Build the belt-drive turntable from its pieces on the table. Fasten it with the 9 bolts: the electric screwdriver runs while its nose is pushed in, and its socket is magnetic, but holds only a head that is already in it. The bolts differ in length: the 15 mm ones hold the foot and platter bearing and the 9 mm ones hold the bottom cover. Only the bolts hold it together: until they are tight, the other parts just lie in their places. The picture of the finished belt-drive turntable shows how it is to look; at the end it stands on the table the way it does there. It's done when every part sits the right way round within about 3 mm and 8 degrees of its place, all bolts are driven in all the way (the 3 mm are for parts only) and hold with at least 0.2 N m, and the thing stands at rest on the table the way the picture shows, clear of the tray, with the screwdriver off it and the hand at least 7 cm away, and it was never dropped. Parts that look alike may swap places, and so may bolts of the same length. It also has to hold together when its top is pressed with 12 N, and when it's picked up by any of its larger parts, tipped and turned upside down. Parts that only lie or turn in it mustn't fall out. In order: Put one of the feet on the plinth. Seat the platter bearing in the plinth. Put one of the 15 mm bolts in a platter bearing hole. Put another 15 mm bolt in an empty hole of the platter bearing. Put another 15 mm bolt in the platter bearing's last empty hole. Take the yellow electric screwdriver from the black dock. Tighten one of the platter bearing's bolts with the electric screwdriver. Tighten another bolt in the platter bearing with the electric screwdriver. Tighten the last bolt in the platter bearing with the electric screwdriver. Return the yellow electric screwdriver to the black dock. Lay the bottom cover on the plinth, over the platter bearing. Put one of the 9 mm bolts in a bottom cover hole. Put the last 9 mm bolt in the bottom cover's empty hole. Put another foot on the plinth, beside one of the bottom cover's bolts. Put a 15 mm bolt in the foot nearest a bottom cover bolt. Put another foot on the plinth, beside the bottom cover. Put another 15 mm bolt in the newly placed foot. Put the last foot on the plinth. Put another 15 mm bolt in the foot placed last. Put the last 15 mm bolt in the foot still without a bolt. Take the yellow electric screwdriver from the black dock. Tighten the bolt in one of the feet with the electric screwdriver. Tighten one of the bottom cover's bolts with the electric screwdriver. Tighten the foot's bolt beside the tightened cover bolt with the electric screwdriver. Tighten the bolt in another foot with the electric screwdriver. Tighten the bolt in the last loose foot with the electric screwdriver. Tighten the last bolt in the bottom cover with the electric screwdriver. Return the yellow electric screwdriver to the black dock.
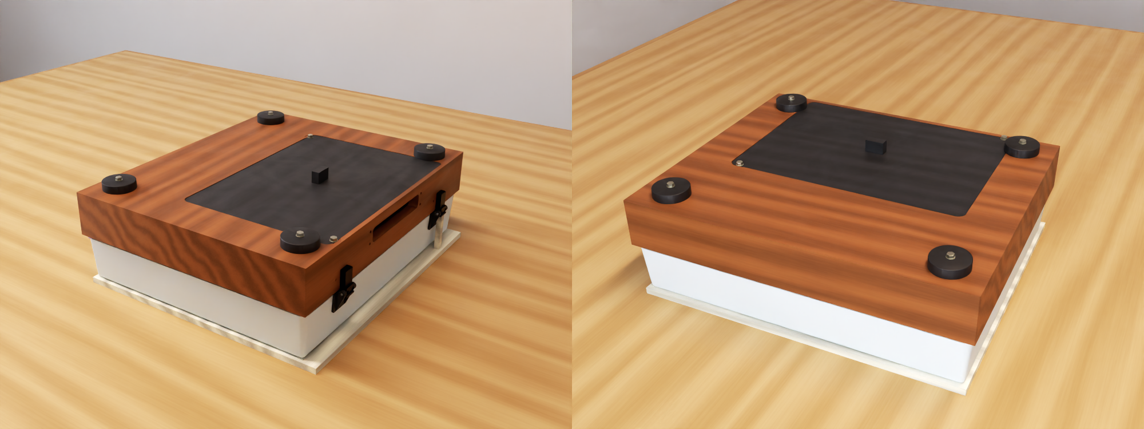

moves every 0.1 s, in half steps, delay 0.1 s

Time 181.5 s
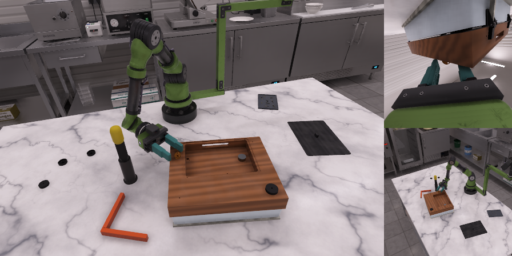C536 R481618381575511435565500576044e464538430

R501498498524500528500
R501498498524500528500
R502498497523500529500
R502498497523498529500
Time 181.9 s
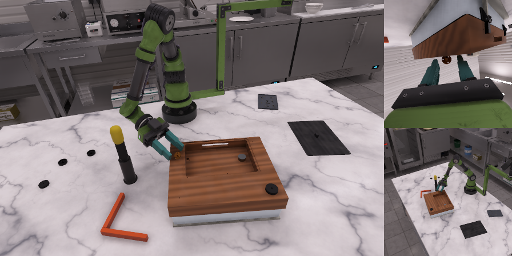C536 R482618381570538440565499576044e475529438

R502498497524500528500
R502498497526500529500
R504498498525500530500
R504498498523500529500
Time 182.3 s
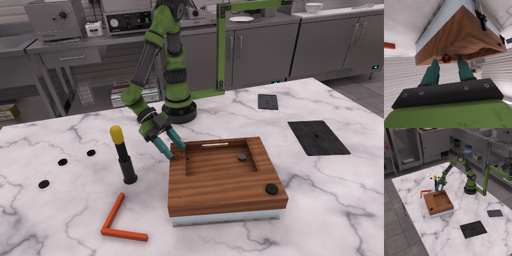C536 R482617380561559448565500576044e482524448

R504500498524500528500
R503500500524500528500
R503500500523500529500e533502509
R502500497523500529500
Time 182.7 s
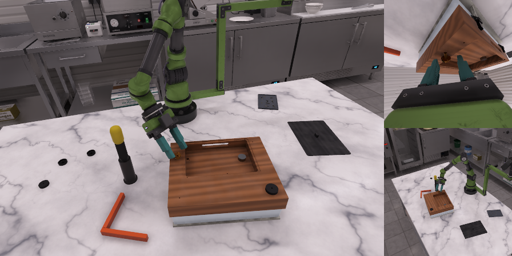C536 R483617380547579460565500576044e487521454

R504500495524500528500
R502502497526500529500
R502504497526500529500
R502504497524500528500
